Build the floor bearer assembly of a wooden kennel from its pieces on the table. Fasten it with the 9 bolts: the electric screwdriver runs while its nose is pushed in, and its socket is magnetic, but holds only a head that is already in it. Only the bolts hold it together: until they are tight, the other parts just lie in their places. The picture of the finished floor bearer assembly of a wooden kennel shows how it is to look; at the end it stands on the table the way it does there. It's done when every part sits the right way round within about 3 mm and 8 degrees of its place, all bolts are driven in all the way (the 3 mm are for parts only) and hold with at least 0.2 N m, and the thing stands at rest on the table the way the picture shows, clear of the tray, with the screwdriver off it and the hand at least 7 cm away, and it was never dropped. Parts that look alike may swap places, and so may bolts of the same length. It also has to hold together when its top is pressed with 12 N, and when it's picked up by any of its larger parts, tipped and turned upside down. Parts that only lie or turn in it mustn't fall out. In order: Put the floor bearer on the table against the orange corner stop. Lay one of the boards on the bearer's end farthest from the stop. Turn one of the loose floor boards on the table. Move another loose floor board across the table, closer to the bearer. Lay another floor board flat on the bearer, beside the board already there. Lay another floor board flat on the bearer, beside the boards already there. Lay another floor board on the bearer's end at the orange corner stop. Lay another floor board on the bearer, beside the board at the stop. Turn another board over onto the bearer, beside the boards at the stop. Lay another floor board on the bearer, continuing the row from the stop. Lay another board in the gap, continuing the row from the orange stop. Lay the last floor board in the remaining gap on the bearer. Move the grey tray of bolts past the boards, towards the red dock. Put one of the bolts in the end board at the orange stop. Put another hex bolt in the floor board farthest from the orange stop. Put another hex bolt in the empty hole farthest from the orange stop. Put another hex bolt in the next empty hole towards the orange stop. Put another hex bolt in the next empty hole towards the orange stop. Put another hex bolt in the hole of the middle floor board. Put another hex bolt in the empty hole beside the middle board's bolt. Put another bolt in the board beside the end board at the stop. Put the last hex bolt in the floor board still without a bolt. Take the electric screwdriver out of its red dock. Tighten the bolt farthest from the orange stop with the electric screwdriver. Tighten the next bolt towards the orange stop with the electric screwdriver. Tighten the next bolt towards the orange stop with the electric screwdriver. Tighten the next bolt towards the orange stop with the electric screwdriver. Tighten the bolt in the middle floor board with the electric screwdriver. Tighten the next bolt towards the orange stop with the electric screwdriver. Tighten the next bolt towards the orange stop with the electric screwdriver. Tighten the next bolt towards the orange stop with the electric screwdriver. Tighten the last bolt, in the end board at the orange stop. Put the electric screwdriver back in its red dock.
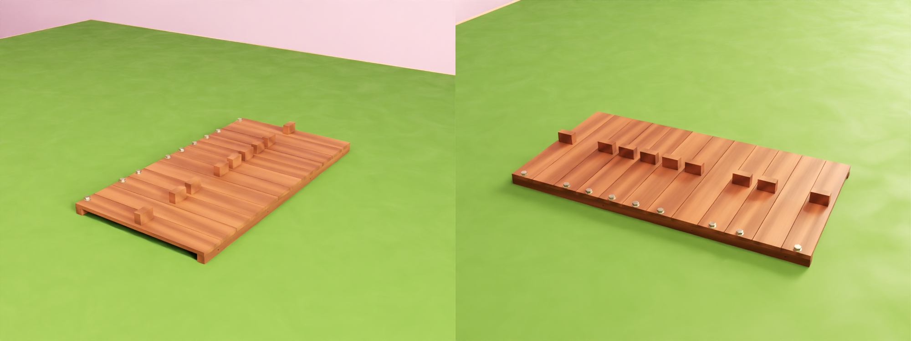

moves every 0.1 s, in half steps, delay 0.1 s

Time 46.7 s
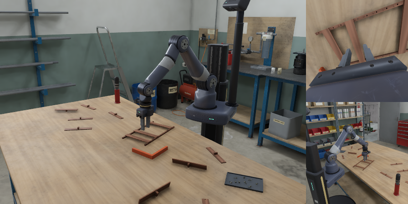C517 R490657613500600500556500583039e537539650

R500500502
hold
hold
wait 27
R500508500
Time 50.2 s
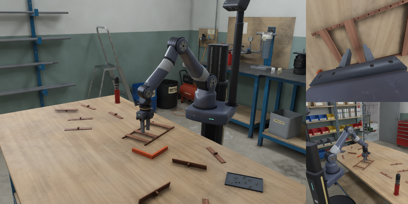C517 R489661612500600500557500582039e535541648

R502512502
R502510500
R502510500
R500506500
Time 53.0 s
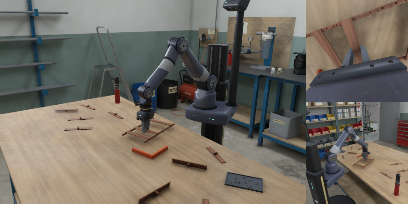C517 R490656610500600500557500582024e539538648

R519472425500506500500
R522490414500506500500
R525500416500504500500
R523512428500504500500
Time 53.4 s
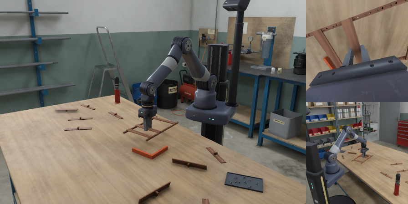C517 R494651593500600501560499580024e542542640

R519524447
R512530471
R505526492
R502516500
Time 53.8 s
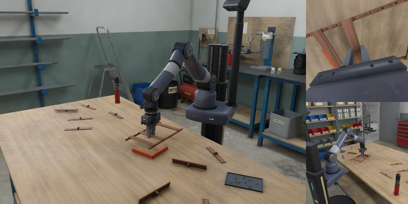C517 R498657583500600501561499579024e542547634

hold
hold
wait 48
R502500502
R502508504500500498500
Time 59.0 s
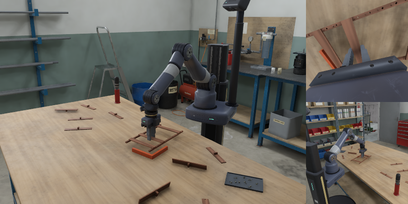C517 R498658583500600501561499579024e542548634

R504516504
R502520504
R502518504
R500510502
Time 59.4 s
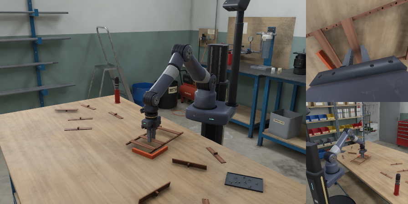C517 R498662583501600501561499579024e540550633

hold
hold
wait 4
R502500502
R502504502
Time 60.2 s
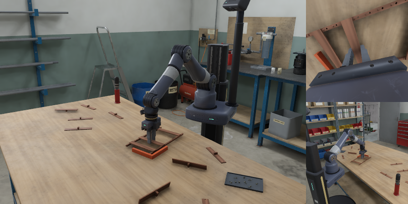C517 R498663583501600501561499579024e540550633

R502504502
R502502504
R502502504
R502502502
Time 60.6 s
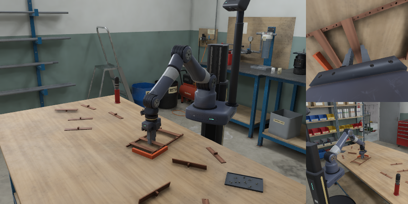C517 R499664584501600501561499579024e540551632

R502502502
R502502502
R502502502
R502502502
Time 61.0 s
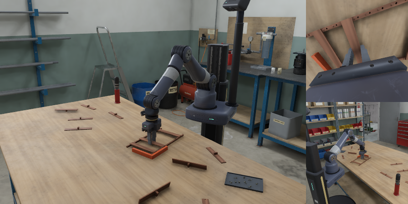C517 R499665584500600501561499579024e540551632

R502504502
R500498502500500500500
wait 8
R502498502500500498514
R502498504500500498509
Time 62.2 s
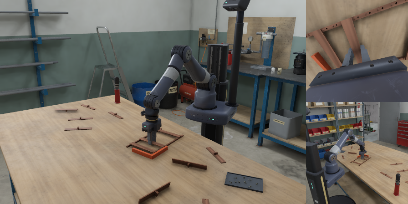C517 R499665584501600501561499579024e540551632

hold
hold
R500496500
R500494500
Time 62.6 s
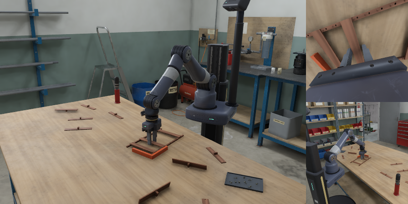C517 R499665584501600501561499579033e540551632

R500488502
R500482502
R500478502
R502476500
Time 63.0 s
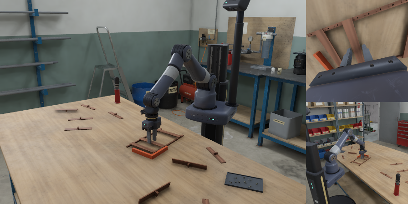C517 R499662584501600501561499579033e541549633

R502476500
R500482500
R500490502
R500494502
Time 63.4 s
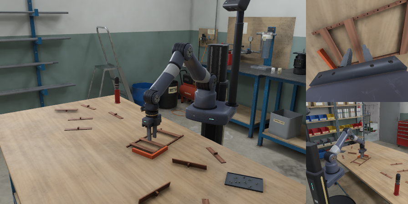C517 R499658583501600501561499579033e542547634

hold
hold
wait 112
R500496502
R498478502
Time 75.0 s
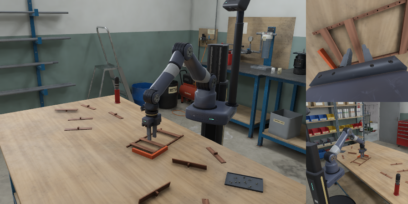C517 R499658583501600501561499579033e542547634

R492458505500496502503
R469456516498474506500
R442466528497452508497
R426478533495440510500
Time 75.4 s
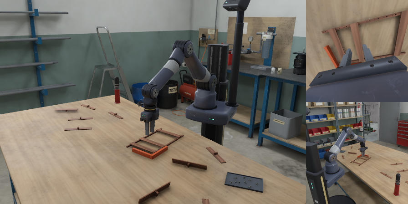C517 R492650586498600499545502589031e541544639

R422488535495434514500
R426494533499434516500
R428496531501434516500
R432500528503434518500
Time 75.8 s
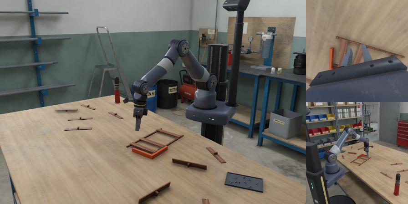C517 R476648593489599494496506600031e536544644

R434502530503436520500
R438500528505436520500
R440498526509436519500
R442496526511436521500
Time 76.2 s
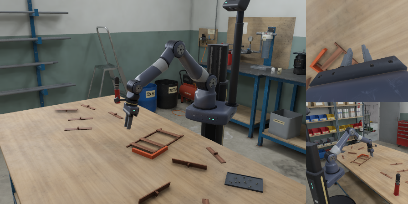C517 R461649599479597490449498586031e531546647

R440496526511436521500
R443496524513438521500
R443498524518438523500
R443496524520438523500
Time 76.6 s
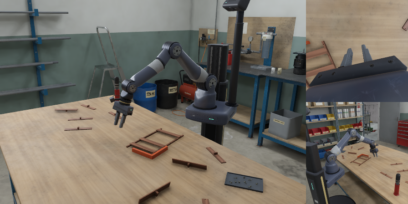C517 R448648605469594487417479551031e527548650

R442494528520440523500
R444494528522442523500
R442496528524440525500
R442494530526440524500
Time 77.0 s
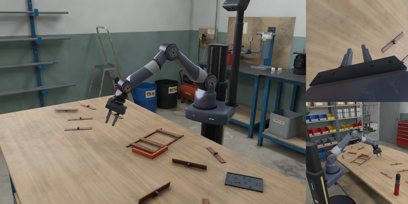C517 R435648610459590486409459505031e523551653

R442494532528444524500
R440496530532444524500
R440498526532446524500
R440498526534446524500
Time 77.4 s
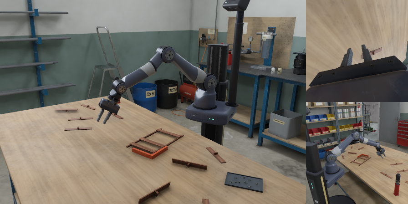C517 R421647617450585486425449458031e518556656

R436496528536446524500
R438496530538448524500
R440496530540450523500
R438496528540452523500
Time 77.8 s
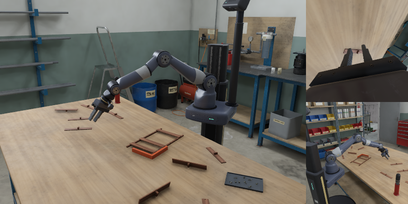C517 R407647623441580487459457420031e513563658

R432500530542452523500
R430504533543454521500
R432506532543456521500
R440514532539462517500
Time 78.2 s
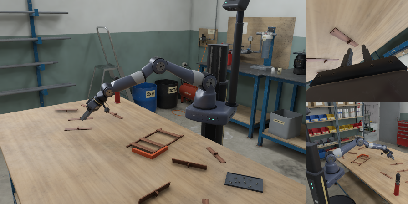C517 R391648630433573490497483401031e506575661

R450524527533468514500
R471528518521482511500
R492526507508494505500
R502514500
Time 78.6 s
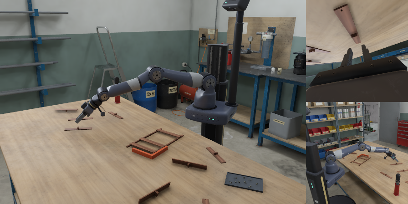C517 R384654634429570491512500401031e503586662

hold
hold
hold
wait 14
R502506500
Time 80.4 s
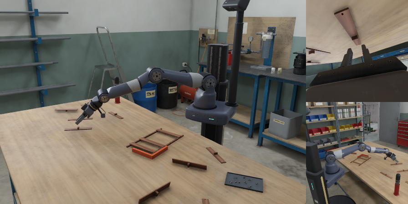C517 R384655634429570491512500401031e503586662

R502516500
R502522498
R502520498
R502516500
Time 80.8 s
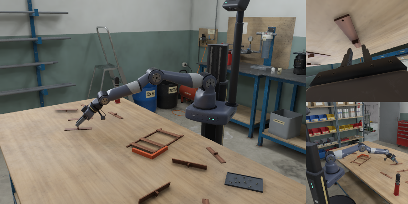C517 R384659633429570491512500401031e503590662

R502512500500500500494
R502510500
R502510502500500500495
R502506502
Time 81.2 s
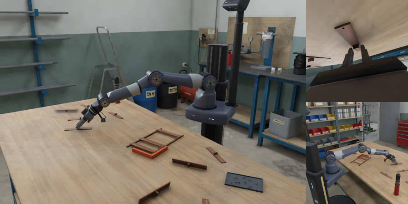C517 R384662633429570491512500401022e502592662

R502502502
hold
R502498500498500500494
hold
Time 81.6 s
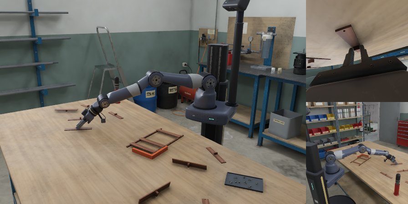C517 R384663633429570491512500401018e502592662

R502500502500500500494
hold
R502500500500500500494
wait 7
R502496500
R500480500
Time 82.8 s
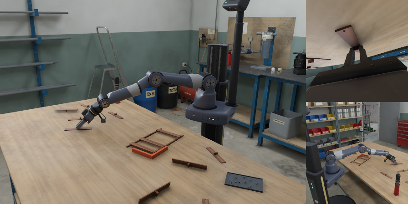C517 R384663633429570491512500401017e502592662

R500466498
R500470500
R502488502
hold
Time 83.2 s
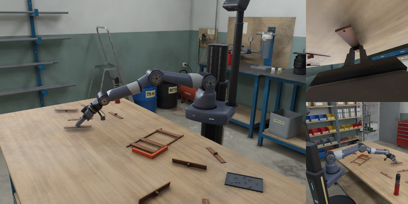C517 R384658633429570491512500401017e503589662

hold
hold
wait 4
B502505500
B507514500
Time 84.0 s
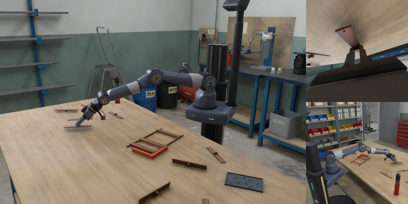C517 R384658633429570491512499401017e503589662

B512526500
B517537500
B522546500
B525551500
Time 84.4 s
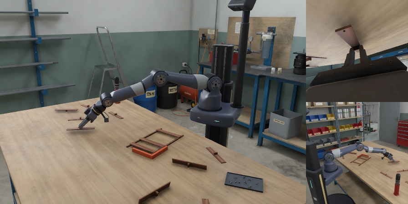C517 R394658619429570491512499401017e513589648

B526555500
B526555500
B526554500
B523549500
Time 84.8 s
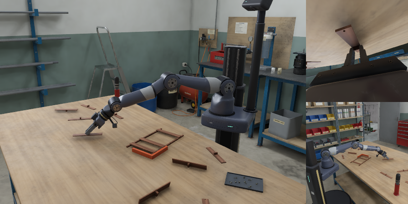C517 R410658597429570491512500401017e528589626

B520543500
B515532500
B511522500
B505510500
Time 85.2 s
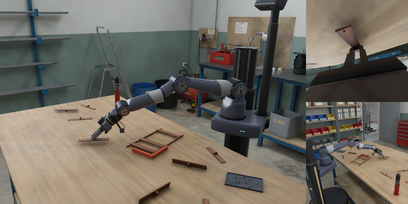C517 R419658584429570491512500401017e537589613

hold
hold
hold
hold
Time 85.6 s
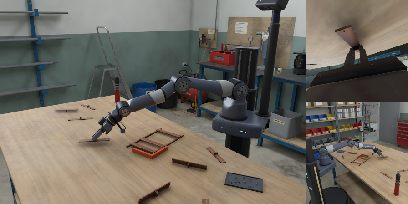C517 R419658584429570491512500401017e538589612

hold
hold
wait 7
R502484502
R502462502498502498500
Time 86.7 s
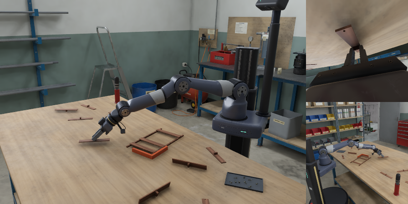C517 R419657583429570491512500401017e538589612

R508442505490514493500
R519430511477532481500
R537430516468544474500
R558444524466550472500
